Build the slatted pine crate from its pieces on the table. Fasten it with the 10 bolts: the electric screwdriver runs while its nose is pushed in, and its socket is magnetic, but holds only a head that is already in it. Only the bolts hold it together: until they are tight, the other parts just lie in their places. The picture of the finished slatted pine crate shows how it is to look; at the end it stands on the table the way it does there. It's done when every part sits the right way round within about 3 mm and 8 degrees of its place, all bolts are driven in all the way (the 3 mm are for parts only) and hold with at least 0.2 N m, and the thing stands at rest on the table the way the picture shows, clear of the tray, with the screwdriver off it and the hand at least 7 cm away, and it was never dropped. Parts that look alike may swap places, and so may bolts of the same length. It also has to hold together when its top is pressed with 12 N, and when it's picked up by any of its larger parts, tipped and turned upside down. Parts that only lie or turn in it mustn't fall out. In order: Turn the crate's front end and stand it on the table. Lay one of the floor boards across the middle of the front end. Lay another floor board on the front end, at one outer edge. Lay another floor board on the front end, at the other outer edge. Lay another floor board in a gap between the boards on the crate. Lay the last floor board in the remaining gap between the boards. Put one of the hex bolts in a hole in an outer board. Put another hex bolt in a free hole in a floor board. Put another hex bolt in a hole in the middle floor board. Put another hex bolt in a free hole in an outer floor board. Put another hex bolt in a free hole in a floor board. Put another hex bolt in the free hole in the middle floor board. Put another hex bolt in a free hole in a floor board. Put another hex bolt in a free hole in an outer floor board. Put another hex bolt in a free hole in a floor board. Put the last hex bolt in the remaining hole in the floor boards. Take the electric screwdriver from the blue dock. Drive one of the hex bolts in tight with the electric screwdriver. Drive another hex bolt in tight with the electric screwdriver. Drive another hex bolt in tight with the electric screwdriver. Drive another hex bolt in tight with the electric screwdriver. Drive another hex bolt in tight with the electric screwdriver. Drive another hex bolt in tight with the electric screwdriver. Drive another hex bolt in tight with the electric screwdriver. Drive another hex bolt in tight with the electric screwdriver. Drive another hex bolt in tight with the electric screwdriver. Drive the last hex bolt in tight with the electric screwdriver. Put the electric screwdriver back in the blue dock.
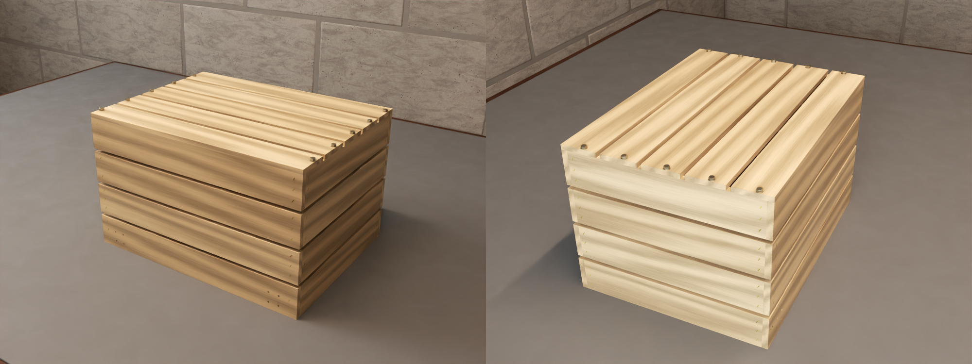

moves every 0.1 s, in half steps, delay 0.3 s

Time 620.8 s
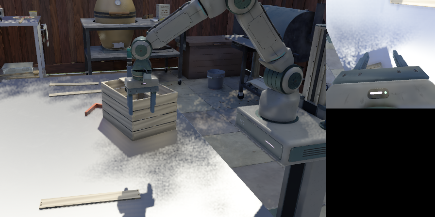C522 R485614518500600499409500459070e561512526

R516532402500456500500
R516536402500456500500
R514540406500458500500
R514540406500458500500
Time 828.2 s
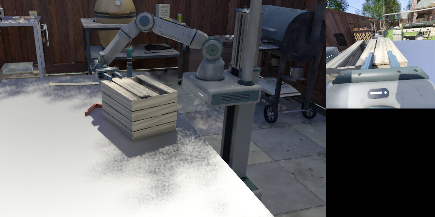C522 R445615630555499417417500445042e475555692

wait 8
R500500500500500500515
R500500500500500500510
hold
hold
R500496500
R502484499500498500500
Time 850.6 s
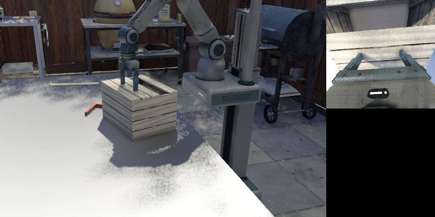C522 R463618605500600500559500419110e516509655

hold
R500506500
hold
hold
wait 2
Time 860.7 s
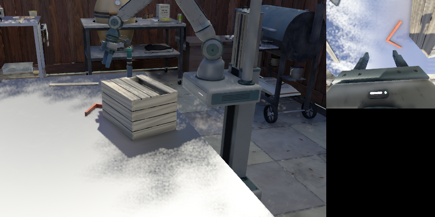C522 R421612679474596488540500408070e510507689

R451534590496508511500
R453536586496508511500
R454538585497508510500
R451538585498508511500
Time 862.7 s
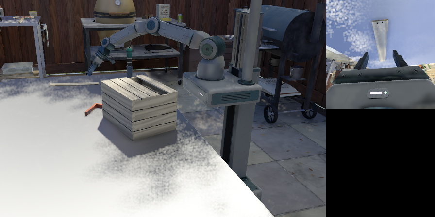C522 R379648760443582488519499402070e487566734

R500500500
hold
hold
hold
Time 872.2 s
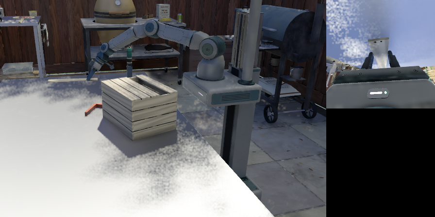C522 R378653753444582489517498402042e485569732

R500440407495500486500
R500442404495500486500
R503446405496502488500
R504448404496502488500
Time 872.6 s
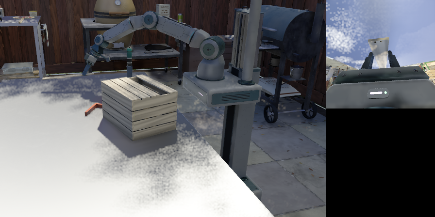C522 R376640734452586485517493402042e483556722

R509450403496502488500
R513456405497504487500
R518462401499504486500
R519466400499504486500
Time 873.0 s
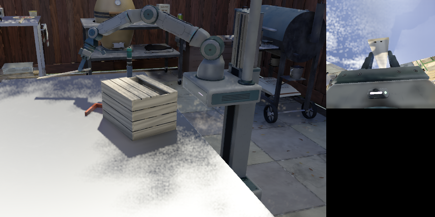C522 R377629713460590482515487402042e482547709

R519464400500504487500
R522464403502506486500
R526462402502506486500
R533464405503508488500
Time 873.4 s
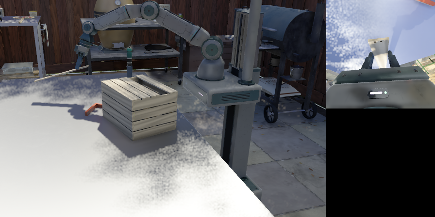C522 R380621692469593482510485402042e482540696

R538466405504508489500
R544468406506508488500
R544468406506510488500
R545468408507510490500
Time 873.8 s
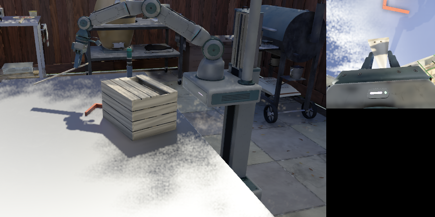C522 R386613671477596486503486401042e484535683

R550468407508510491500
R554470409508512491500
R558470411510514493500
R560472417512514493500
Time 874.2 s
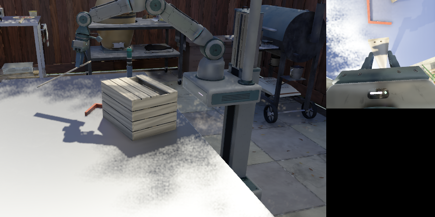C522 R395606650485599492495491401042e488530670

R565472420512514496500
R567472426512514496500
R569472429513516497500
R569474429513516500500
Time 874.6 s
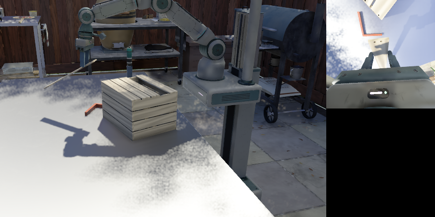C522 R408600631490600501485499401042e495526657

R572478430514518502500
R577480433514518505500
R583484437515520506500
R588486441514520509500
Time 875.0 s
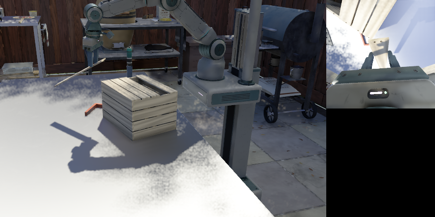C522 R422594615492599511473509404042e504522646

R590488446514520512500
R592490452513522513500
R593494454512522516500
R595502453512522519500
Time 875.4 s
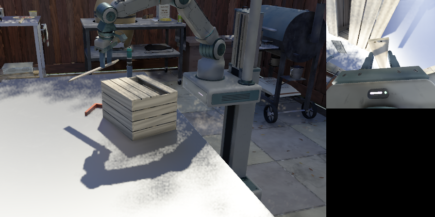C522 R440591601490597523458517411042e516518637

R598508458509524521500
R599516468508524524500
R597530476507522525500
R593544480504522525500
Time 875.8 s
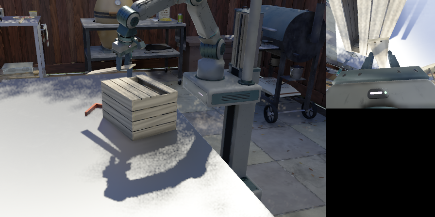C522 R461591591483592534442519421042e531514630

R586556485503522523500
R577562489501520522500
R561562494500514520500
R540558497501510514500
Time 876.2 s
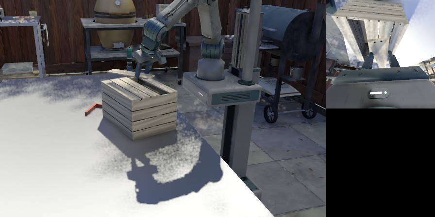C522 R479597586474587541428511432042e545513625

R520546497500506507500
R508534497
R504522499
R501516502
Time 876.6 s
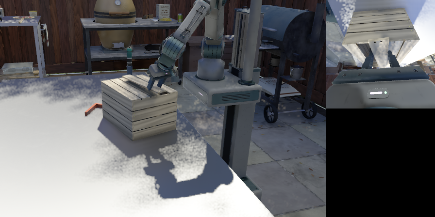C522 R493611584467582546419501441042e555516618

R499510498
R499508498
hold
hold
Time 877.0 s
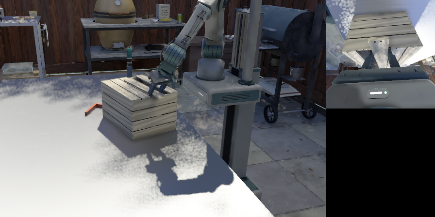C522 R493616584467582546419500442042e555519616

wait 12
R500504500500500500514
hold
hold
hold
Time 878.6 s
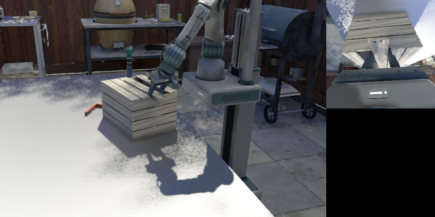C522 R493616583467582546419500442042e555519615

R498502501500500497507
R500496497502500499500
R502488493504500502500
R516484478512498509500
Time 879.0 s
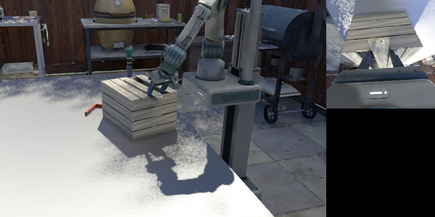C522 R493616583466582546419500442055e555519615

R529486463522498516500
R536496452531500524500
R534502456536500528500
R527508467540500530500
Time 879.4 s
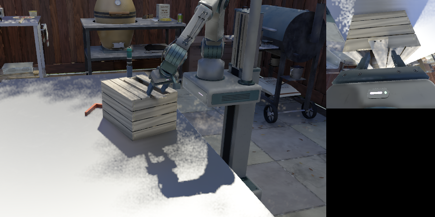C522 R495614581464579549419500441062e557521614

R519512475543500533500
R512514483541500531500
R509514488536500528500
R505512494530500523500
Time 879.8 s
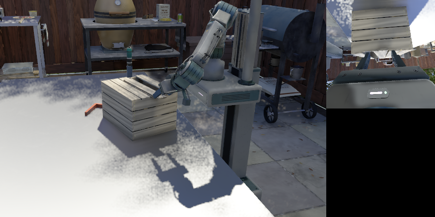C522 R501614573453560565419501441062e564538601

R504510495525500519500
R503508498519500515500
R503506498517500512500
R502504499513500510500
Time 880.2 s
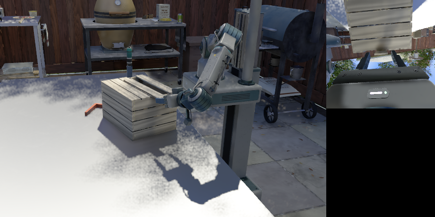C522 R504617569444529578419501441062e568558592

R502504499510500507500
R500504497506500505500
R499504498506500505500
R499502498505500504500
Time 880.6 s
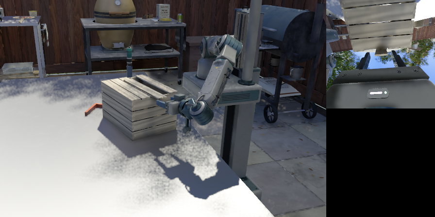C522 R504619569442510581419501442062e569568590

R500502500505500504500
hold
R500502500502500503500
R500500500
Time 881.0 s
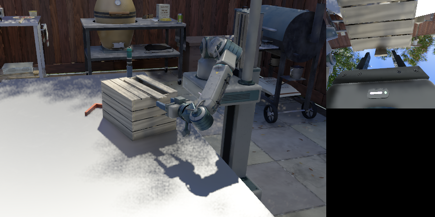C522 R504620568442504581419501442062e569572589

hold
hold
hold
hold
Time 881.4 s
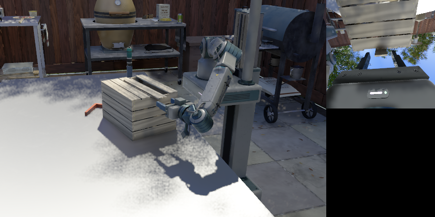C522 R504620568442501581419501442062e569574589

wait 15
R496500505
R491498512
R483496521
R473496528502500499500
R470498530
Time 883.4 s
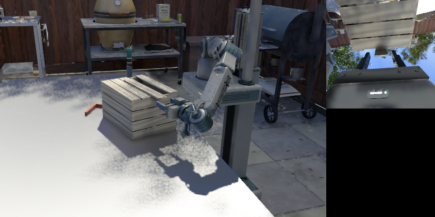C522 R504620569442501581419501442062e569573589

R478498524
R488498517
R493500510
R495500506
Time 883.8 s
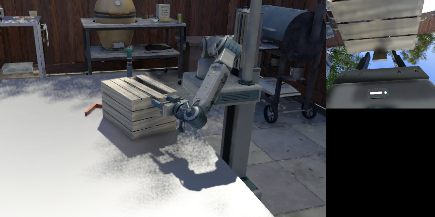C522 R498619575442501581419502442062e569569589

R496500505
hold
hold
R500498500500500500460
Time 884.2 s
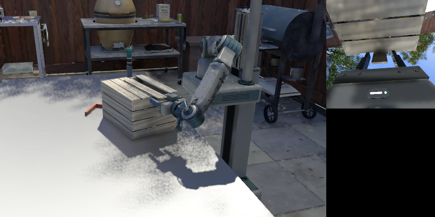C522 R497619576442501581419502442062e569568590

R500498500500500500460
R500500500500500500460
R500500500500500500490
R498500501501500502490
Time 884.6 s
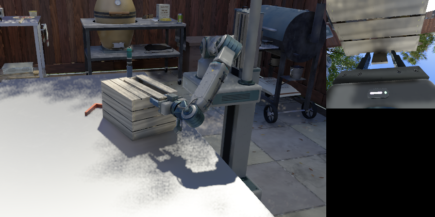C522 R497619577442501581419502442045e569567590

R498500501501500502490
hold
hold
hold
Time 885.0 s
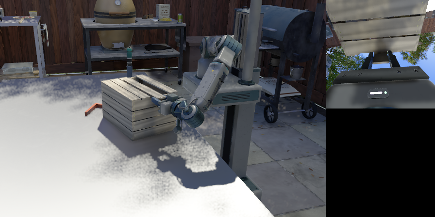C522 R497619577442501581419502442042e568568590

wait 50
R500496500
R500486500
R501472502500500497500
R501458502506500491500
R501454502512500483500
R500462503522500473500
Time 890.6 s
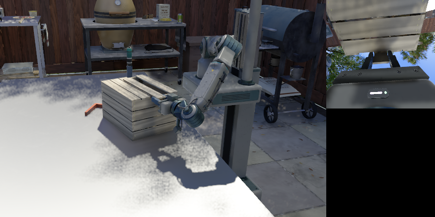C522 R497618577442500581419502442042e569567590

R500470503529502465500
R499478506532502460500
R500486507534500456500
R501490512535500453500
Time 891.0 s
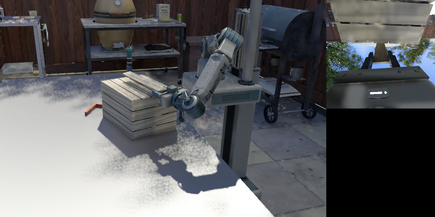C522 R497610577442501581420513442042e569560592

R501494512535500453500
R501498514536500455500
R503500513534500456500
R501500514533502455500
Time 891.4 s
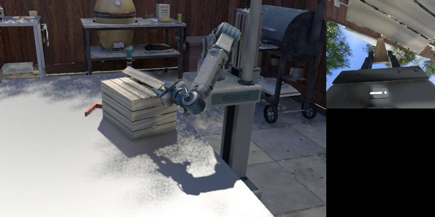C522 R497606578442501581433555451042e566555593

R501498514535502453500e496486505
R502498516536500455500
R505498514534500456500
R503500513533500455500
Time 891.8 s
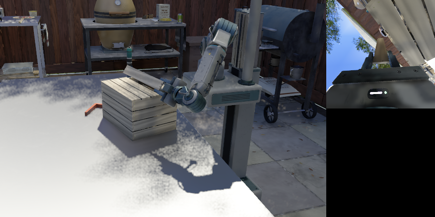C522 R498606581442501581458585469042e563550595

R501502514535500453500e496490505
R501500514536500455500e510496503
R501498512536500455500
R501500512535502453500
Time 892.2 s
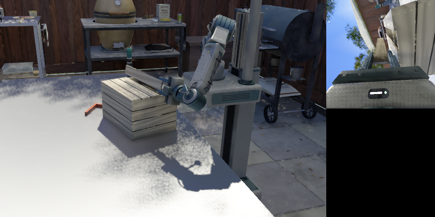C522 R498606584442501581491599492042e562547596

R500500513533502455500
R501500512534500456500e505492504
R504498512536500455500
R504500512536500455500e498492504
